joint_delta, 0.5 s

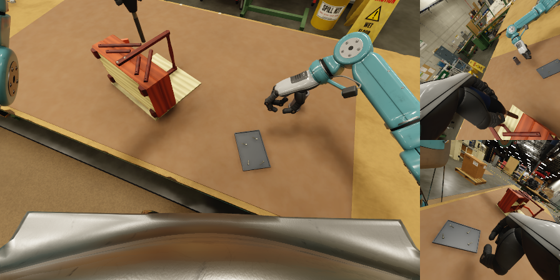R joints 48 38 -38 84 87 -86 -49, 470 -206 891, -20 3 -98, 18 98 -1, 5, tips 18 33 106, 18 62 108, 7 44 74. L joints 80 26 -30 80 71 -99 -22, 575 177 1159, 5 0 -100, -50 86 -2, 25, tips 18 -18 125, 25 -59 125, 6 -57 125. Torso joints 320. Base. Camera 127 1 1356, 46 1 -89, 2 -100 0

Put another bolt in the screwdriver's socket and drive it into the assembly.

R540388420353486437306501t500501500i500500499m500500500 L531364448444509517461485t501485498i498507498m500508496
